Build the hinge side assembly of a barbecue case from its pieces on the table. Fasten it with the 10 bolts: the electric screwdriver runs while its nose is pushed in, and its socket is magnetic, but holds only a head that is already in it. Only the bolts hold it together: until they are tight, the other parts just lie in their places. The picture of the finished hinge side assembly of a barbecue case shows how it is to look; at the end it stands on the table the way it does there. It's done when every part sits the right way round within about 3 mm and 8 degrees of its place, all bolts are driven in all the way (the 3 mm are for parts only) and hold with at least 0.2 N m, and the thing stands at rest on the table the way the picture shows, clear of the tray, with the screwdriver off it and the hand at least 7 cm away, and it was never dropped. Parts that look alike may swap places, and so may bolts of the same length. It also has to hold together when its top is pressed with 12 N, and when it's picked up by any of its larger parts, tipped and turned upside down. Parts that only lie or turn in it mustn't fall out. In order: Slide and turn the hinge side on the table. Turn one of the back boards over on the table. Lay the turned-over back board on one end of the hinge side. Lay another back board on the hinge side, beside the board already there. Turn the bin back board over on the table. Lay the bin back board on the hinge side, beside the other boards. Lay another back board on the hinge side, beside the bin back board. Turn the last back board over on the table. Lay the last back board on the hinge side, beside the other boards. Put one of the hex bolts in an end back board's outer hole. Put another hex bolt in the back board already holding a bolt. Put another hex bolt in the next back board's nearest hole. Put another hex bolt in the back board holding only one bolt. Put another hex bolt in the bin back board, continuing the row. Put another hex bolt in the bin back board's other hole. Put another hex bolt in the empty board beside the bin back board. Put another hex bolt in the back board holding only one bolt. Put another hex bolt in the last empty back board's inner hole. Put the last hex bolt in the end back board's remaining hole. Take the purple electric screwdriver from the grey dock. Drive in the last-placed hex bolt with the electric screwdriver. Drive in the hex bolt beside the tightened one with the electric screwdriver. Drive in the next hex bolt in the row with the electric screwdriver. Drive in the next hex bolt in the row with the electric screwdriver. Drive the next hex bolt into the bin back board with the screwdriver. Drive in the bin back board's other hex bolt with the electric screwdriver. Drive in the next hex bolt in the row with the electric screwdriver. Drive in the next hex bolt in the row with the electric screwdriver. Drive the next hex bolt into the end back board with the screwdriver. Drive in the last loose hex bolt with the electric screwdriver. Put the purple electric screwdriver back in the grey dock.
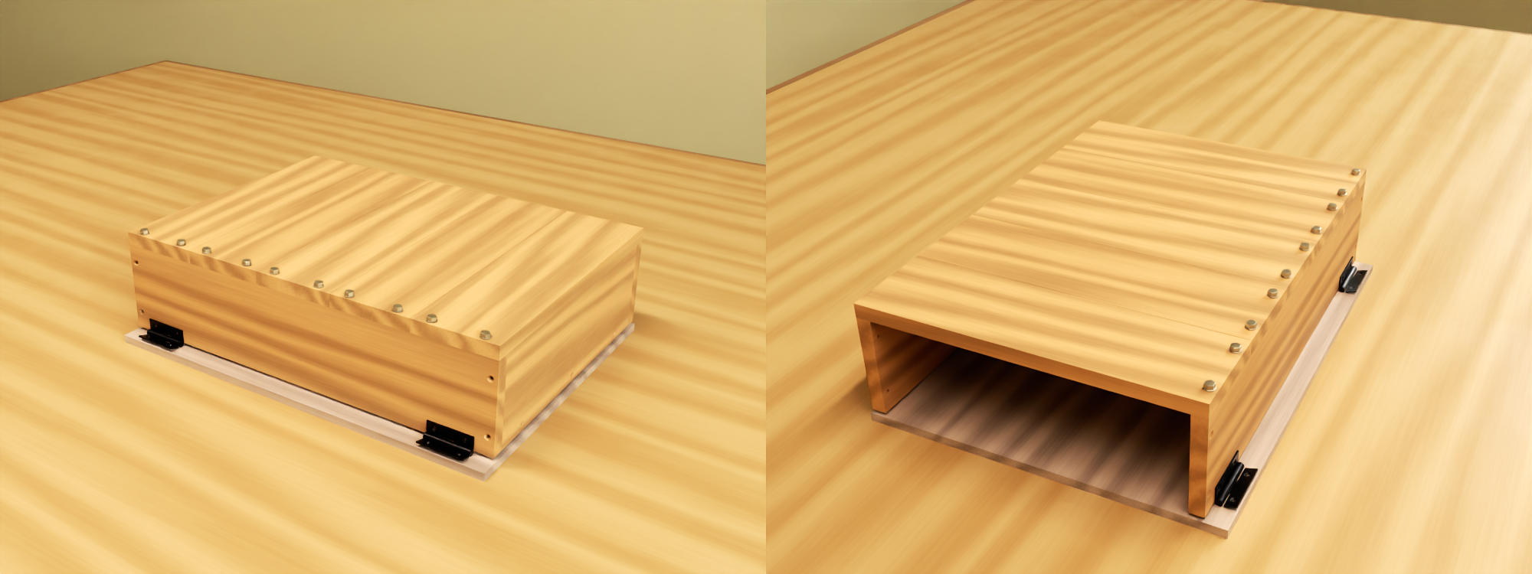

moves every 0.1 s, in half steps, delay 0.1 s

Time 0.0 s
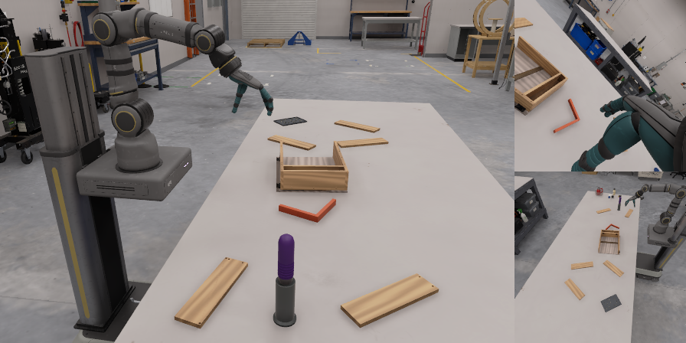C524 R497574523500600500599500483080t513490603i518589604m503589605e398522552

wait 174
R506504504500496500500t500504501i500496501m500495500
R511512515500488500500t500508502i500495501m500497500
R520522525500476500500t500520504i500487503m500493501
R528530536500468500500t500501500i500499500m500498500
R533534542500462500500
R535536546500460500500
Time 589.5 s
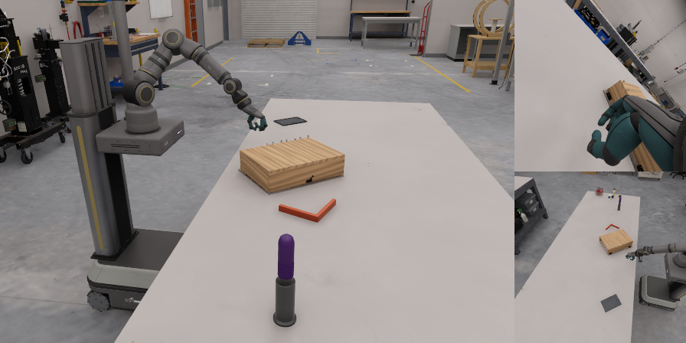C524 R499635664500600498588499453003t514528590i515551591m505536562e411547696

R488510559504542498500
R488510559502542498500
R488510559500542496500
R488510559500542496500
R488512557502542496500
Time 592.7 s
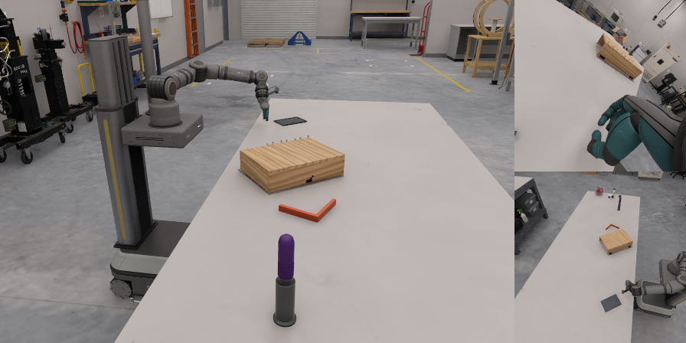C524 R514643733509600500500500400003t514528590i515551591m505536562e430584745

B536560500
B534558500
B531554500
B528548501
B525541501
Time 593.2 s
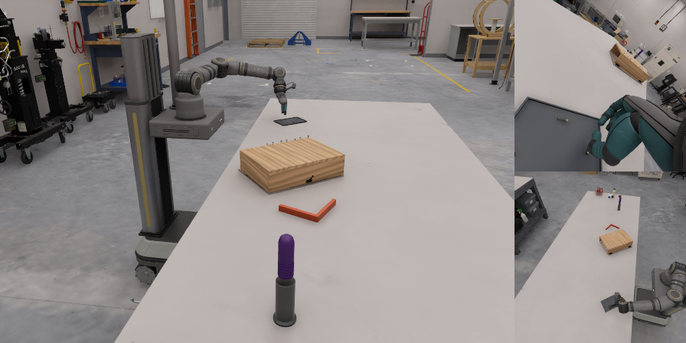C524 R537643760509600500500500400003t514528590i515551591m505536562e452584771

B520533500
B515525500
B509515500
hold
hold
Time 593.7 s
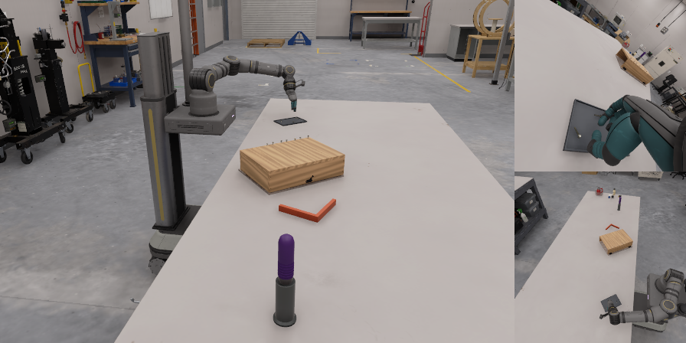C524 R549643774509600500500500400003t514528590i515551591m505536562e464584785

hold
hold
hold
hold
hold
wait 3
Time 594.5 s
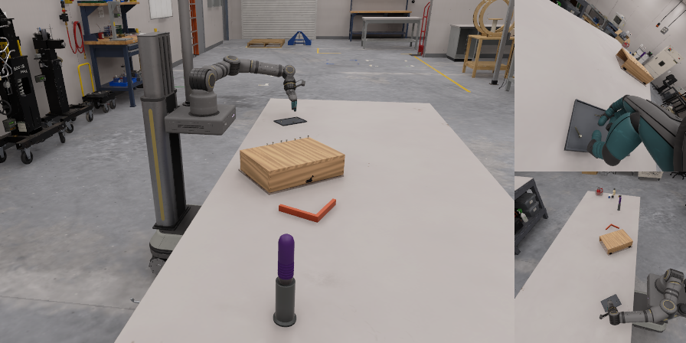C524 R548643774509600500500500400003t514528590i515551591m505536562e465584785

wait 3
R500502498
R500514498
R500524498
R498530498
R498524496
R498514498
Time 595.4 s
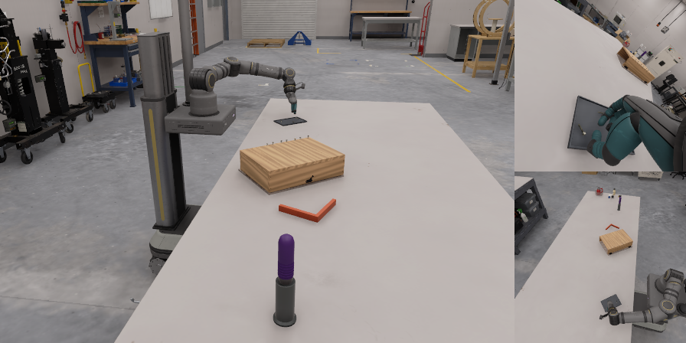C524 R548647774509600500500500400003t514528590i515551591m505536562e465586785

hold
hold
R500500498
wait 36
R502502498
R512510499
R520520501500498500500
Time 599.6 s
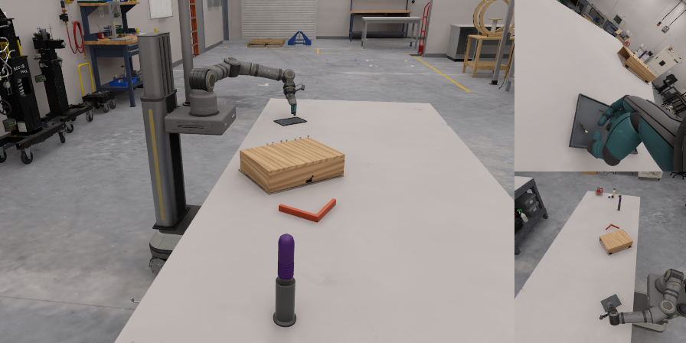C524 R548648774509600500500500400003t514528590i515551591m505536562e465587785

R520524501
R514522501
R506514498
hold
hold
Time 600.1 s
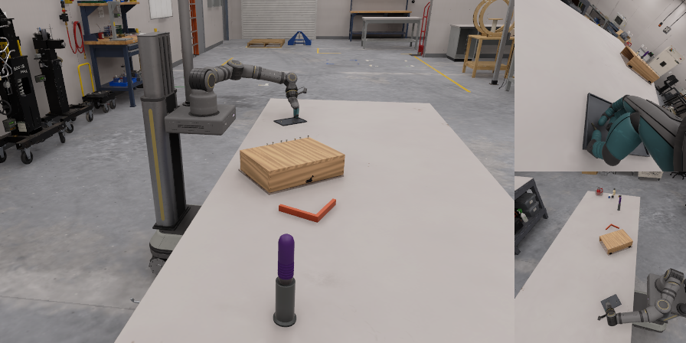C524 R552653774509600500501500400003t514528590i515551591m505536562e469590783

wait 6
R500500498
R500502498
hold
hold
R500500500t500503499i500498499m500500499
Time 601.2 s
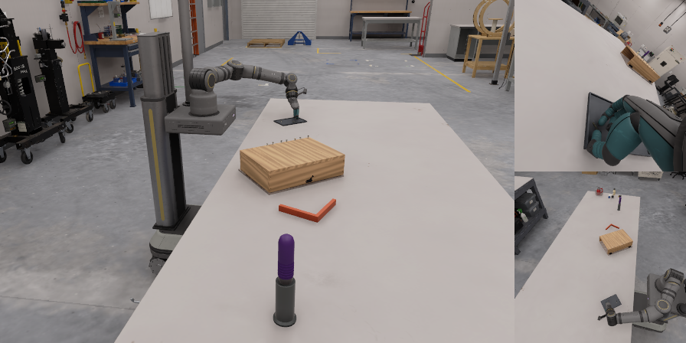C524 R552654774509600500501500400003t514528590i515551591m505536562e469590783

R500502500t500504499i500497499m500500497
Rt501504499
R500500498i501498499m500500497
Rt500502499i500498499m500500497
hold
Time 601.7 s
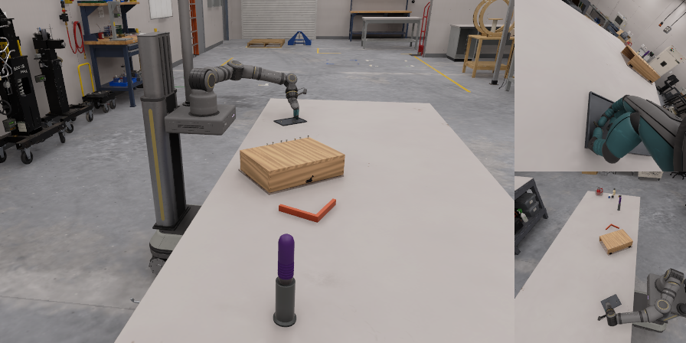C524 R551654774509600500501500400000t515531589i516548590m505536559e469590783

Rt500502500m500500497
Ri500499500
R500500498i500499500m500500498
Rt500501500i500498500m500501498
Rt500501500
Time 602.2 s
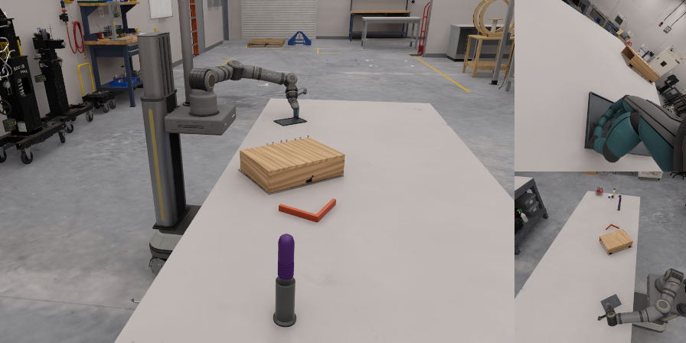C524 R552654774509600500501500400000t515533589i516546590m505536555e469590783

R500500498t500502500
R500502498i500499500
hold
Ri500498500
R500500498
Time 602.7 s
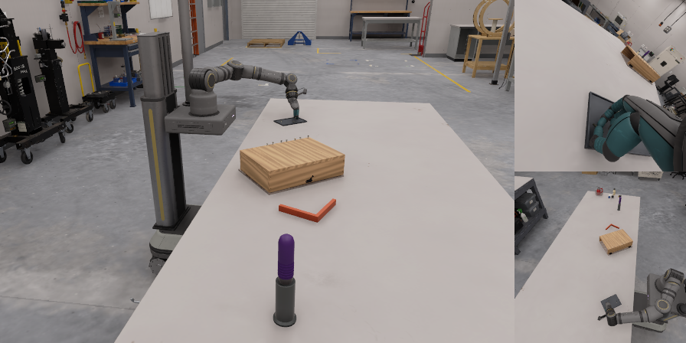C524 R552654774509600500501500400000t515534589i516546590m505537554e469590783

hold
Rt500502499
hold
hold
hold
